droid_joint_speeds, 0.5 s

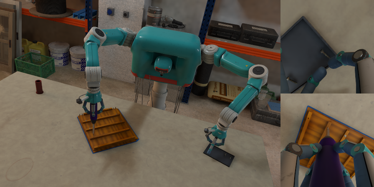R joints 100 44 -108 56 -59 74 5, 604 -274 193, 0 2 -100, -94 -34 0, 29, tips 0 -21 122, 21 0 122, 0 22 122, -21 0 122. L joints 73 71 -98 95 -82 55 -73, 442 369 30, -4 -11 -99, -30 -95 11, 9, tips 0 11 111, 96 0 108, 0 -11 111, -96 0 109. Torso joints 428. Base. Camera 1486 69 915, -84 -12 -53, -21 97 12

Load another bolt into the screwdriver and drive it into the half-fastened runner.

[-0.02, 0.00, 0.00, 0.01, -0.01, -0.02, 0.00, 0.89, 0.000, 0.000, 0.000, 0.000, 0.000, 0.000, 0.000, 0.000, 0.000, 0.000, 0.000, 0.000, -0.09, -0.09, 0.00, -0.11, -0.01, -0.06, -0.16, 0.93, 0.000, 0.000, 0.000, 0.000, 0.000, 0.000, 0.000, 0.000, 0.000, 0.000, 0.000, 0.000, 0.000, 0.000, 0.000, 0.000]
